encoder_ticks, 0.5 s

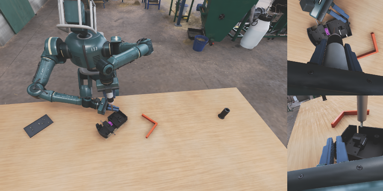R joints 70 17 -101 95 -42 -7 -68, 439 182 67, 25 95 -20, 97 -25 0, 7. L joints 123 33 -108 89 -63 92 -122, 478 156 254, 0 0 -100, -10 100 0, 37. Torso joints 285. Base. Camera 1007 230 863, -64 15 -75, 16 99 6
2840,2238,900,3123,1571,1966,1276,7,3449,2422,819,3061,1334,3091,655,37,285,0,0,2048

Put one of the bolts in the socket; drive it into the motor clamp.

2840,2237,894,3120,1571,1968,1275,9,3407,2469,801,3128,1285,3040,600,0,287,0,0,2048
